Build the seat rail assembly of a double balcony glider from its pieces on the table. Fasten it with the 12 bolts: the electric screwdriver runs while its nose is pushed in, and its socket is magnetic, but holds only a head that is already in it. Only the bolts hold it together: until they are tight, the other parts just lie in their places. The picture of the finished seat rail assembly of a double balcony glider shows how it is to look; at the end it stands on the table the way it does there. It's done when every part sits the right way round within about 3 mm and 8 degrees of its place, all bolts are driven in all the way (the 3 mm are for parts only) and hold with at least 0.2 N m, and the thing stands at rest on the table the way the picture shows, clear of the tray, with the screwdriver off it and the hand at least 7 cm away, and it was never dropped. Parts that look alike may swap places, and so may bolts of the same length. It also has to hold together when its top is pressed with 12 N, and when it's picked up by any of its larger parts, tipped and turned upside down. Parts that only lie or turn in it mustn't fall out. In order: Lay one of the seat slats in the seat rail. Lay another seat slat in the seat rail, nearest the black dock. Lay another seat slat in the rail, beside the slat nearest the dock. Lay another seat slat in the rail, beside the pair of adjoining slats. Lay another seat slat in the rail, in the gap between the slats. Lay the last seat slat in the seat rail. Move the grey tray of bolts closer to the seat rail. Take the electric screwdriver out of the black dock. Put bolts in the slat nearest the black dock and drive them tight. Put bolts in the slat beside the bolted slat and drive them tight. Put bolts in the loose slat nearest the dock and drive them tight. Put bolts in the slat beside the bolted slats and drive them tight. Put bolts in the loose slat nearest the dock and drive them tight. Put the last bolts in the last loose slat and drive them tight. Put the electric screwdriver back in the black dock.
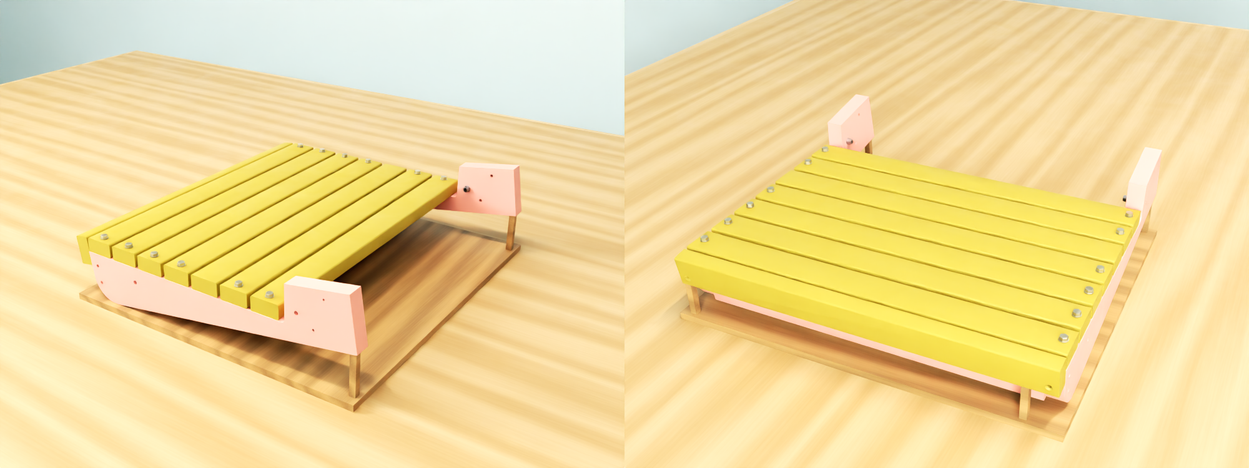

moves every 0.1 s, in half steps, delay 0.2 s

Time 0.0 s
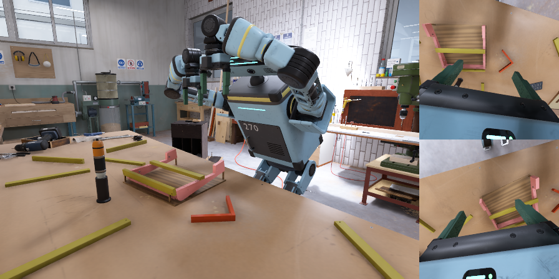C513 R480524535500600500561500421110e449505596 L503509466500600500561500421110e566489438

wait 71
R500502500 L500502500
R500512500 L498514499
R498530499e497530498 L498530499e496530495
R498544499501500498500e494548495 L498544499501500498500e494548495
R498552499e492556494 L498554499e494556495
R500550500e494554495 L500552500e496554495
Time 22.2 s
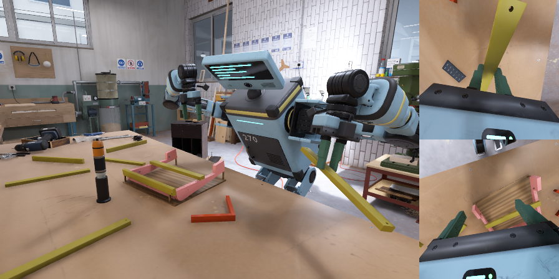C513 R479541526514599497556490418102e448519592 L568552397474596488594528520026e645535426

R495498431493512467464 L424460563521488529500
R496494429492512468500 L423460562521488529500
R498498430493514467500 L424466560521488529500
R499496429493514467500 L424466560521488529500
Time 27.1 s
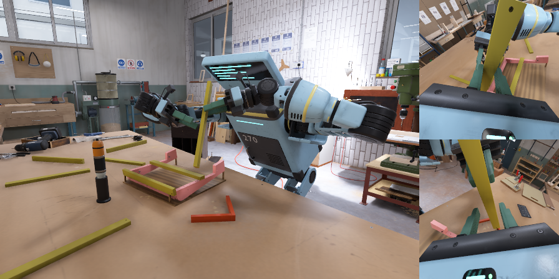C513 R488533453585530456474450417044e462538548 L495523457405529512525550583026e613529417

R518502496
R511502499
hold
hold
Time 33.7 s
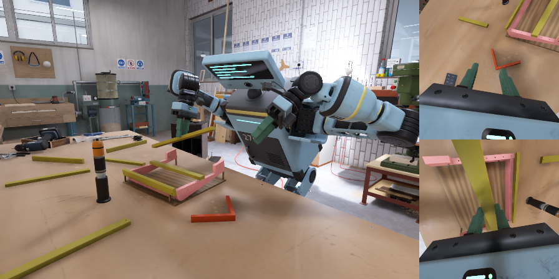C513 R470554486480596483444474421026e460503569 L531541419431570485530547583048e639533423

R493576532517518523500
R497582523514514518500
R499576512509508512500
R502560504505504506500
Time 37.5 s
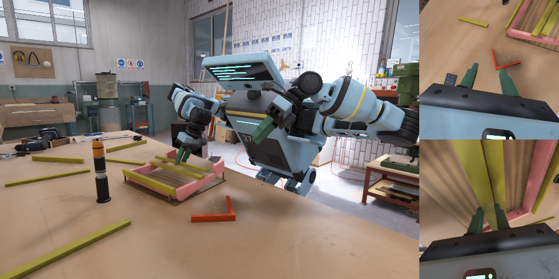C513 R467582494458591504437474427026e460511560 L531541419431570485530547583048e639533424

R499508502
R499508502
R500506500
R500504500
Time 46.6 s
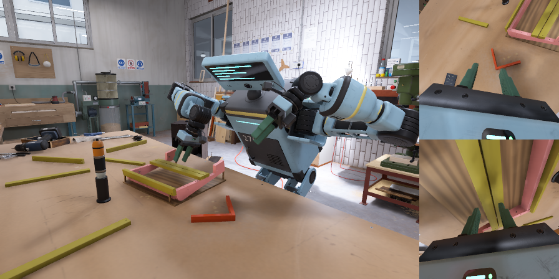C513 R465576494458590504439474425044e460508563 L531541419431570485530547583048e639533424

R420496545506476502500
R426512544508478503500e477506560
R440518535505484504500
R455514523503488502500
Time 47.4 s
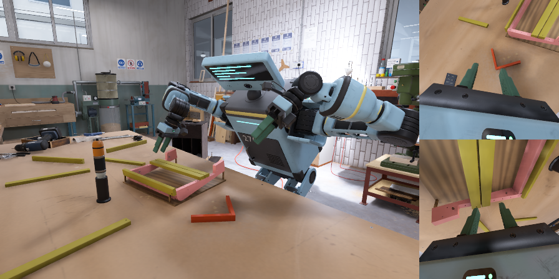C513 R442573507455589500458478412044e453509581 L531541419431570485530547583048e639533424

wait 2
B500497502
B501492508
B501486515
B502479521
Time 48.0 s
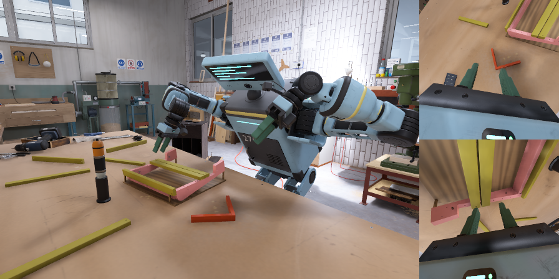C513 R442573506454589500459478411044e452509581 L531541420431570484529547583048e640533425

B502474525
B503470529
B503468532
B504466534
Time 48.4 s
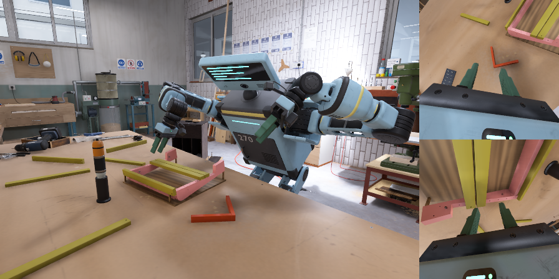C513 R439573504455589496465478409044e443509579 L535541424432570479523547585048e642533437

B504465534
B503467532
B503470530
B503474527
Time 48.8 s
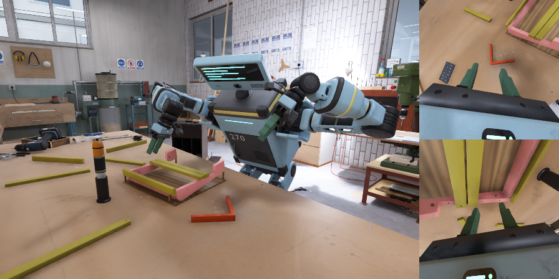C513 R435573500455589492475478406044e432509575 L538541430435570472514547587048e644533455

B502478522
B501483516
B501490510
hold
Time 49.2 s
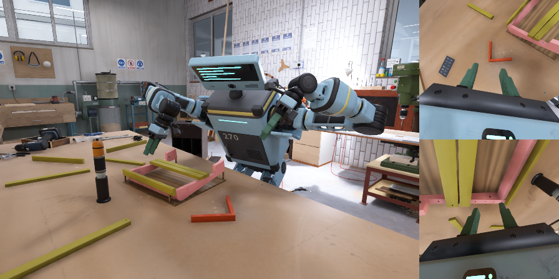C513 R432573497456589489481478404044e424509572 L540541435437570468508547588048e645533466

hold
hold
hold
hold
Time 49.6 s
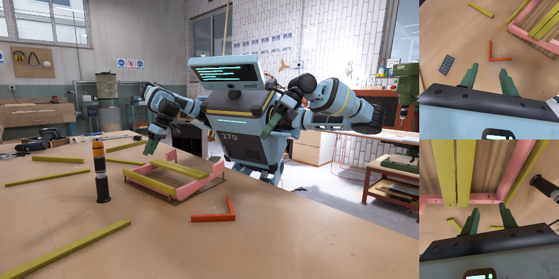C513 R433573496456589488482478404044e424509571 L541541435437570467507547588048e645533467

hold
hold
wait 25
R492500501500498500500
R472500507502492501500
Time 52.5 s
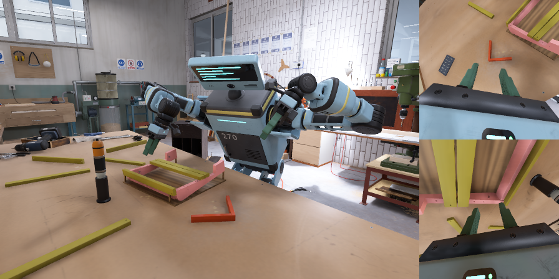C513 R432573497456589488482478404044e424509571 L541541435437570467507547588048e645533467

R446502514505486504500
R420502522506478505500
R402500526506474505500
R395502525505474506500
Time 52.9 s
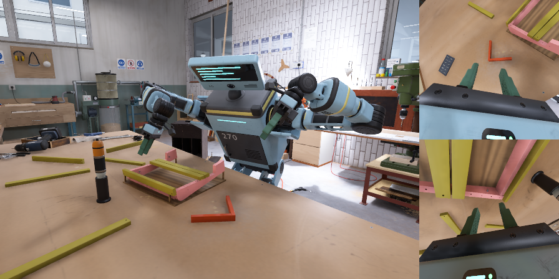C513 R421573499455588486493481402044e420511578 L541541435437570467507547588048e645533467

R395506525505472506500e477514556
R399510523508472506500
R399510523507472508500
R399514521507472508500
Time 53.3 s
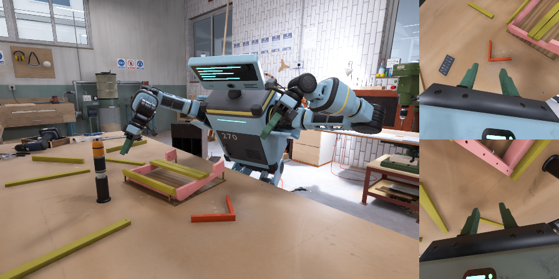C513 R399574505455587481514486402044e414515591 L541540435437570467507547588048e645532467

R395512518506472505500
R393514518506474505500
R391514520507474508500
R396518521507474508500e494520508
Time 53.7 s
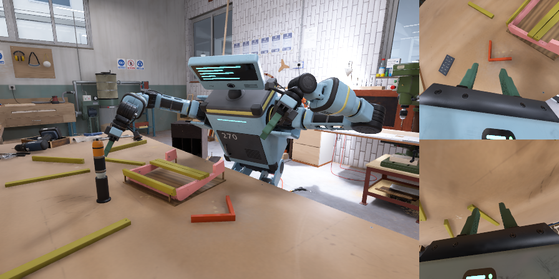C513 R376577509456587476534492406044e412520597 L541541435437570467507547588048e645532467

R403520519505474506500 Le498504499
R411524515504478505500e497524490
R427532510505484504500 Le498504499
R447524500502488504500
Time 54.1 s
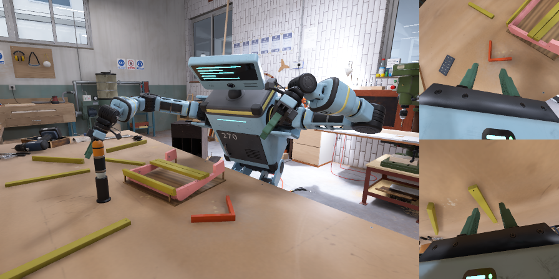C513 R355583513457586472551498414044e410526598 L541541435437570467507547588048e645533467

R470524497
R487518500
hold
hold
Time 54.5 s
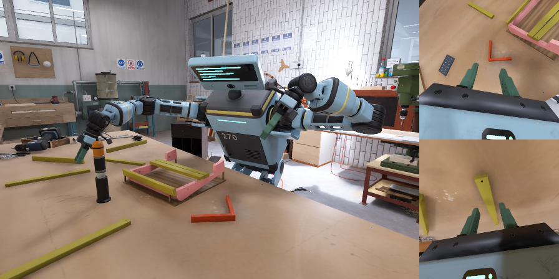C513 R347587513457586471555499417044e411529594 L541541435437570467507547588048e645533467

hold
hold
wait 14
R495500496
R483502489499500504500
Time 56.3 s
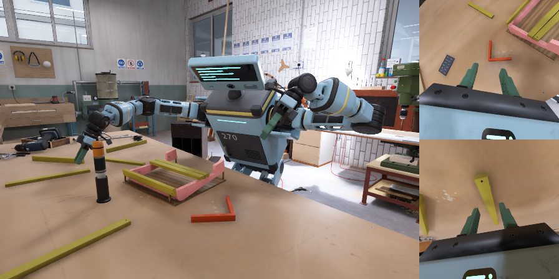C513 R347587513457585471555499417044e411529594 L541541435437570467507547588048e645533467

R468506483496500509500
R455510476491498516500
R453510472488500519500
R459512474488500519500
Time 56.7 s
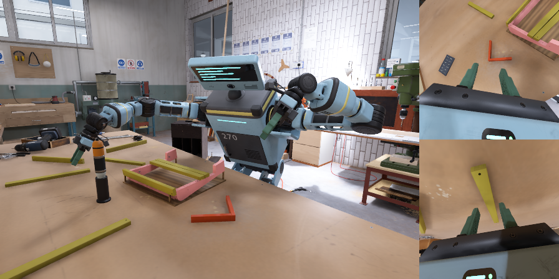C513 R340588510452582468556500417044e411532589 L541541435437570467507547588048e645533467

R467516477489500517500
R474522485492500514500
R484526491493500510500
R494528495496500505500
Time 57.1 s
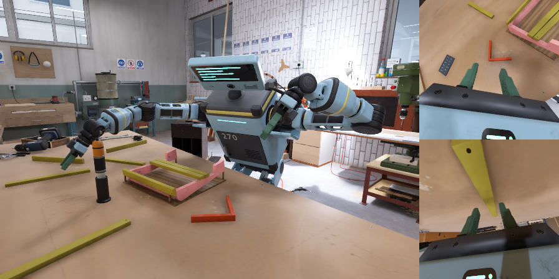C513 R333592505443573462555501417044e412537584 L541541435437570467507547588048e645533467

R498526499
R500520500
R500514500
hold
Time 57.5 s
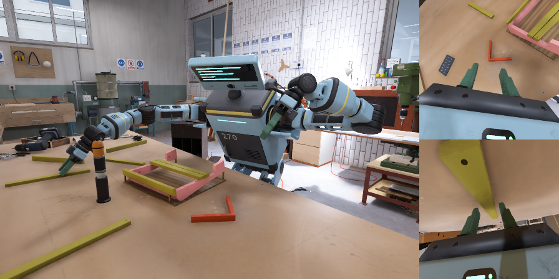C513 R332598504441571461556500417044e412540583 L541541435437570467507547588048e645533467

R500500500
R500498500500500500460
R500500500500500500460
R500500500500500500460
R500500500500500500472
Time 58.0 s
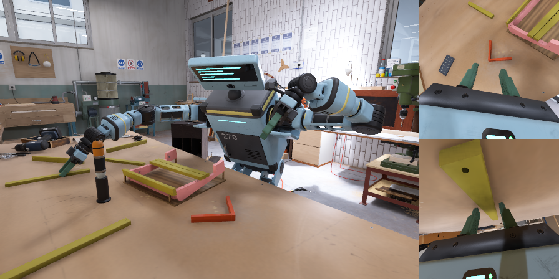C513 R332598504441571461555500417036e412540583 L541541435437570467507547588048e645533467

hold
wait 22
R500490500
R500472500
R504446501498500499500
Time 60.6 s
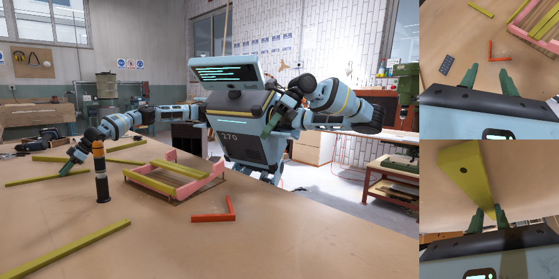C513 R332598504441571461555500417026e412540583 L541541435437570467507547588048e645533467

R513424500497498498500
R520410500496496495500
R533406500494494491500
R547408498493494487500 L498500503499502502500
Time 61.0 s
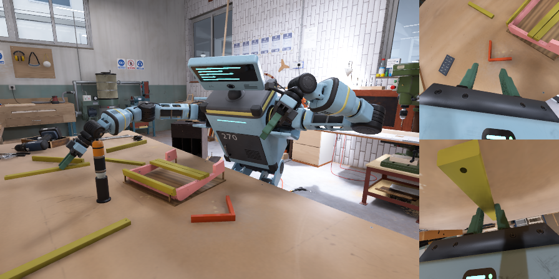C513 R334585504443571460556498417026e411532588 L541541435437570467507547588048e645533467

R560414493491492486500 L494498511496508505500
R573424493489490481500 L487496520491514508500
R580432498487488477500 L478496531487520513500
R587438501487488475500 L474496538485524516496
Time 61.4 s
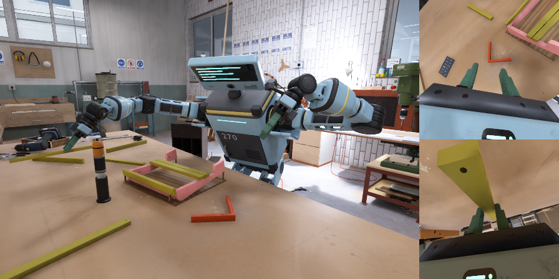C513 R345566504452574453560488421026e411524597 L540540436434568469510549586048e646533468

R600444501485486473500e501480551 L471494541484528518500
R607450499485486473500 L470494542483530519500
R605454498483486472500 L470494545484530521500
R604460499485484471500 L469496547485528519500
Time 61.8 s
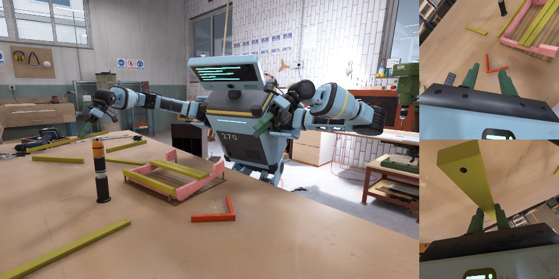C513 R365553504471576441563469429026e411520608 L534539445421556475519561577044e649535471

R604464499485484471500 L468494546483528519500
R605468498482484471500 L469494544483530519500
R606468496482484471500e501506528 L472496544484530518500
R605472498483484469500 L471496541484528518500
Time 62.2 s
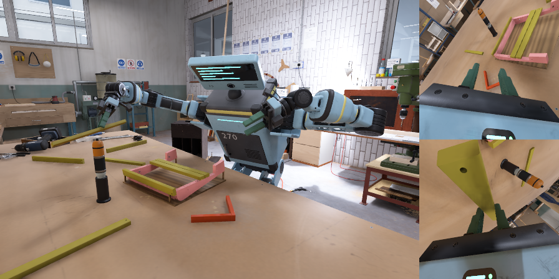C513 R388544504494572431562448441026e411522615 L527538455410541487524573564044e650536471

R605476498483484469500 L468496541483528519500
R607484499483486469500 L467496543484530521500
R612490498483484469500 L469494544485530519500
R611490500483484469500e501514518 L470494545484528518500
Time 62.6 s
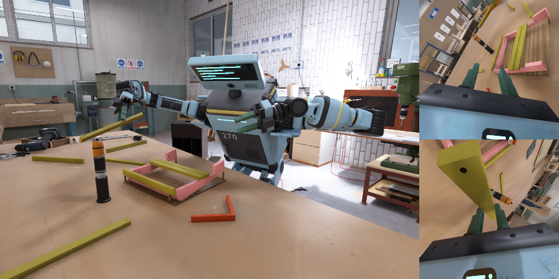C513 R410538504517562423555429455026e411524620 L520537464404528503526584548044e648537469

R606488503483484469500 L469494547483528519500
R605486505483484469500 L469494547483530519500
R604488502483484469500 L466490544483530519500
R603490501483486469500 L465492546483528519500e452520468
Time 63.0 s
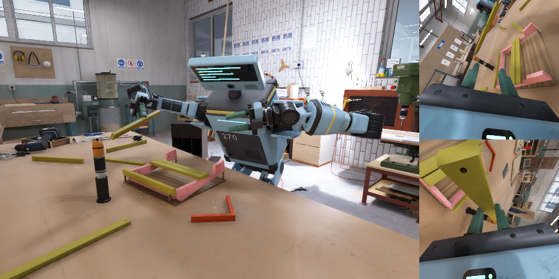C513 R434536504538546420541414470026e411528624 L514536474404515522522592532044e641540464

R606492500483486469500e496518492 L462496549483530519500
R606494500483484469500 L463496548481528518500
R608496497482484471500 L462496549483528519500
R601498497483486472500 L462498546484528518500
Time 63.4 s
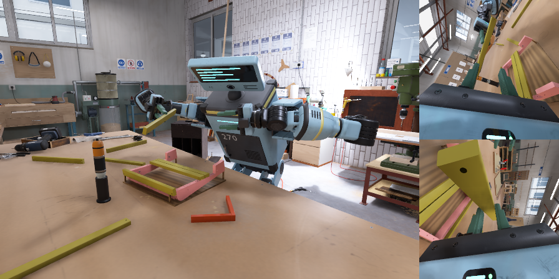C513 R457534504555526420524404485026e410532622 L506535484409506541514598516044e630545457

R590494498487488475500 L461496541485524516500
R570496501489490481500 L463496532489518514500
R549500502493492487500 L465498523494512508500
R527500501496496492500 L475500513496506502500
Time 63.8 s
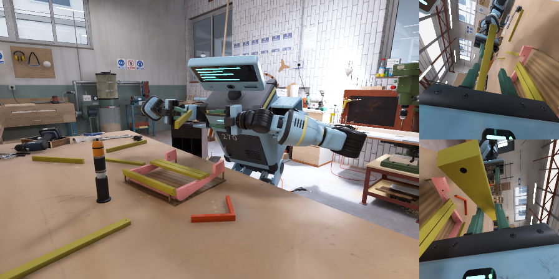C513 R477533504565506425505400497026e409539614 L497534493418501557503600502044e615553452

R512500501498498496500 L490500507
L499500502
hold
hold
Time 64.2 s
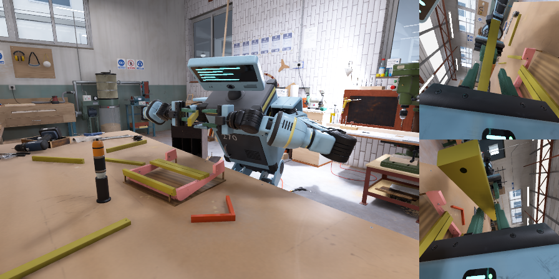C513 R483533504568500426500400500026e409542612 L493534496421501561501600500044e610554451

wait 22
L497500500
L484498501500502503500
L472496501
L468498503500502503500
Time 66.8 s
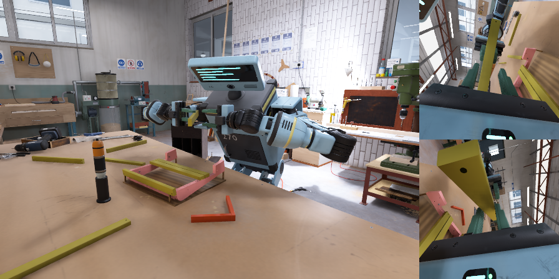C513 R483533504568500426501400500026e409542612 L492534496421500561500600500044e608554451

L472498504
L480498503
L487498500
L493500500
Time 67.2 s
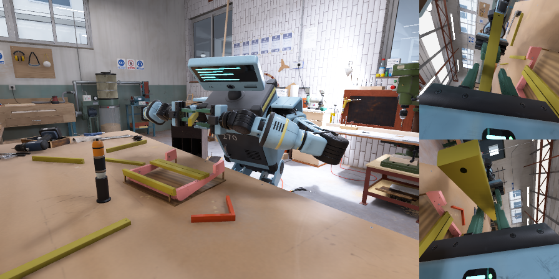C513 R482533504568500426501400500026e409542612 L485533496421499562499600500044e602555450

hold
hold
L500500500500500500460
L500500500500500500460
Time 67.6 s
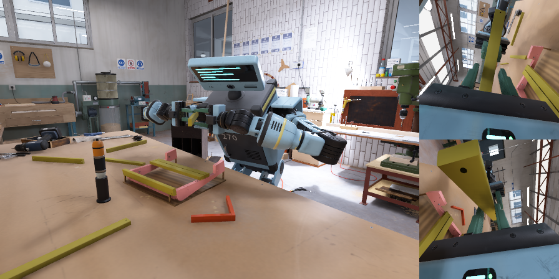C513 R482533504568500426501400500026e409542612 L485533496421499562499600500044e601555450

L500500500500500500466
hold
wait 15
R500500500500500500522
hold
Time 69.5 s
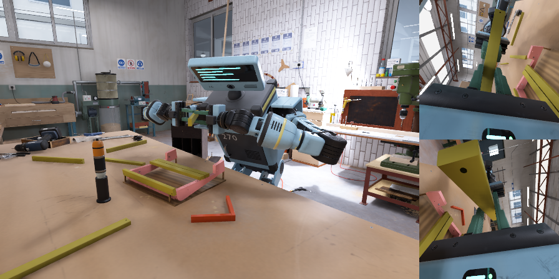C513 R483533504568500426500400500026e409542612 L485533496421499562499600500026e601555450

hold
hold
hold
hold
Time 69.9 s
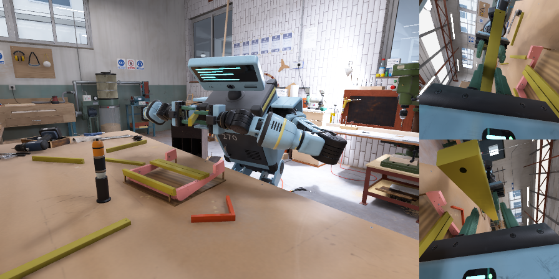C513 R483533504568500426500400500048e409542612 L485533496421499562499600500026e601555450

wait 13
R490500500
R473500502
R451502515503504502500 L504500498501498498500
R427506532507510508500e508488572 L509498494502496494500
R414506550511514511500 L507498490504494488500
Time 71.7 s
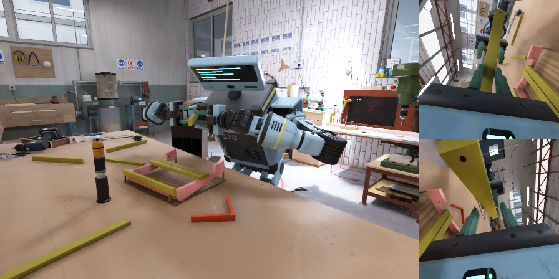C513 R477533505567501426501400499048e409544616 L485533496421499561500600501026e601554450

R409504559516516515500 L498500483506490482500
R408504561518518516500 L487502477510486477500e510440497
R409506559519520517500 L478504473512482474500
R411508560519522517500 L471508472512482471500
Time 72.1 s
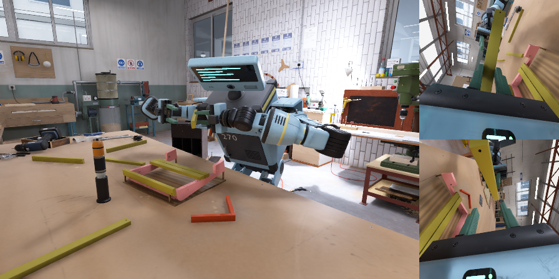C513 R457534517557516419511401488048e413539637 L485533492417507556512599506026e604546449

R412510566519522517500 L468510473513482470500
R415508568519522517500 L465508473513482470500
R416510570521522519500 L462510474510480470500
R418510571521522519500 L461512475510480470500
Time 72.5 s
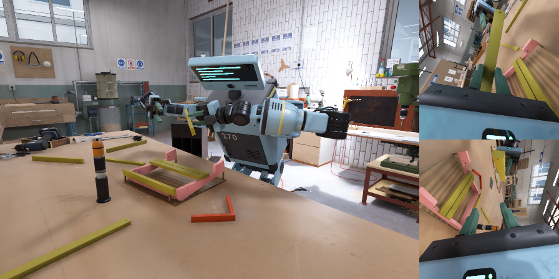C513 R438536531539534415520406472048e421538652 L478535487413520545532593519026e601531449

R421510573521522519500 L461514475513482470500
R420508575521522519500 L461516475513482470500
R420508575521522519500e525508529 L461516475512482471500
R419508579523524520500 L458516473512480471500e449440524
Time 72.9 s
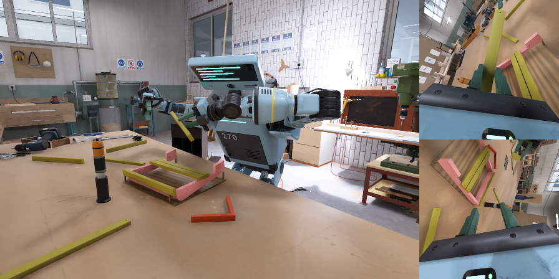C513 R420538547519552416526415454048e429538662 L469538481414536536548581533026e593516452

R420506582523524520500e522508524 L458522473512480471500
R423504577519522517500 L458522476512482471500
R425506568518520516500 L458530476513482470500
R439506554515514514500 L457530477512482471500
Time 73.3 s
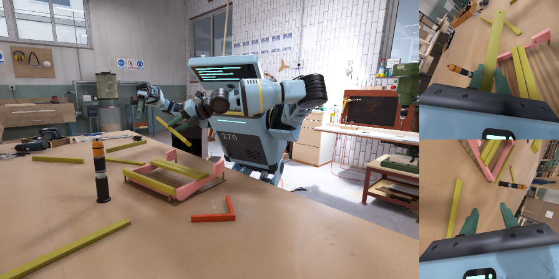C513 R403540565497565424527428437048e434540668 L460543475419552528559566547026e581506457

R457506540511510511500 L458536476510482470500
R475504523507508508500 L459544474512482471500
R490502507503504502500 L459556474512482471500
L461572475511482473500
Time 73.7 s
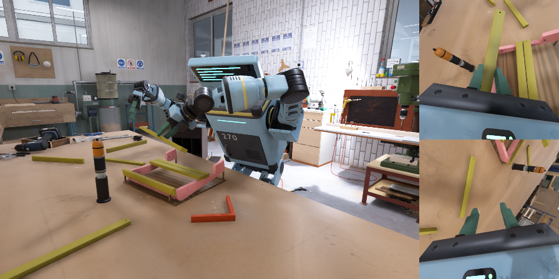C513 R393541574485570431527436429048e436539670 L451551470429567524564546561026e566504461

L462584481509484474500e426532521
Re498504499 L470588487509486479500
R502500501 L483584492505490486500
L495572496502496494500
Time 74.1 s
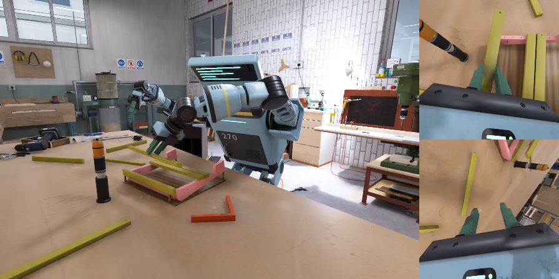C513 R392541574485571431527436428048e435539670 L443568466440577522563529572026e550511466

L498542499
L500526500500500500500
L500512500
Le498494503
